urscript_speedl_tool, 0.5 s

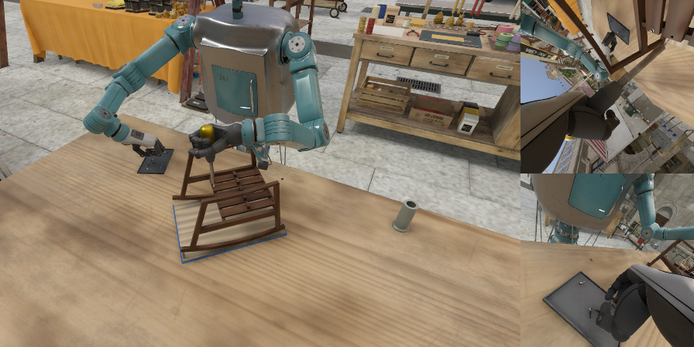R -385 646 851, 4 98 18, 100 -5 6, 0, tips 17 36 106, 19 58 108, 6 44 75. L -167 407 562, -74 5 -67, 67 -2 -74, 0, tips 36 -63 103, 20 -36 70, 6 -35 69. Base. Camera 678, 1 65 76, 100 -1 0

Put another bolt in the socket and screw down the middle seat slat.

speedl(in_tool([0.000, 0.000, 0.000, 0.00, 0.00, 0.00]), a=5) # right
rq_move(253) # right
set_thumb([0.000, 0.000, 0.000]) # right
set_index([0.000, 0.000, 0.000]) # right
set_middle([0.000, 0.000, 0.000]) # right
speedl(in_tool([0.009, -0.001, 0.000, 0.00, 0.00, 0.00]), a=5) # left
rq_move(255) # left
set_thumb([0.000, 0.000, 0.000]) # left
set_index([-0.003, 0.000, 0.000]) # left
set_middle([0.000, 0.000, 0.000]) # left
set_base([0.000, 0.000, 0.000])
